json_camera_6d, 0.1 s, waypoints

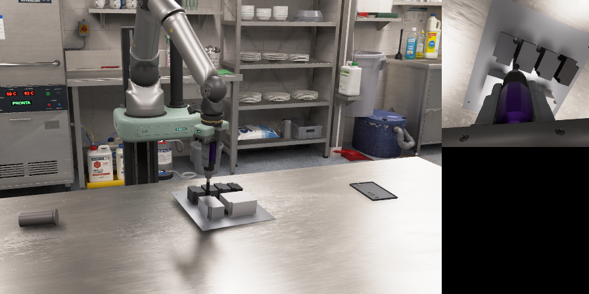R -34 43 1377, -6 94 34, 63 -23 74, 31. Base. Camera 595, 2 -96 -29
{"arm": {"position": [-0.034, 0.043, 1.377], "rotation": [-0.772, -0.260, 0.580, 0.633, -0.227, 0.740], "gripper": 0.031}, "base": [0.000, 0.000, 0.000]}

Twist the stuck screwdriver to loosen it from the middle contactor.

{"arm": {"position": [-0.034, 0.037, 1.375], "rotation": [-0.772, -0.239, 0.589, 0.634, -0.232, 0.737], "gripper": 0.021}, "base": [0.000, 0.000, 0.000]}
